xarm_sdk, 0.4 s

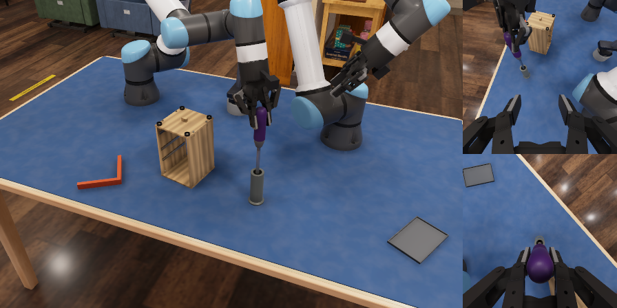R 485 239 288, 24 26 -94, 75 -66 1, 31. L 368 408 361, 11 -62 -78, -99 -17 0, 61. Camera 1363 506 845, -75 -30 -59, -37 93 0
right.set_servo_cartesian([484.8, 239.1, 288.3, 179.4, -20.3, 49.0])
right.set_gripper_position(309)
left.set_servo_cartesian([367.9, 408.4, 360.7, -179.8, -38.9, -80.3])
left.set_gripper_position(605)

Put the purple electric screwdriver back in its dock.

right.set_servo_cartesian([485.2, 239.0, 234.0, 179.4, -20.3, 49.0])
right.set_gripper_position(215)
left.set_servo_cartesian([368.1, 408.5, 360.8, -179.8, -38.9, -80.3])
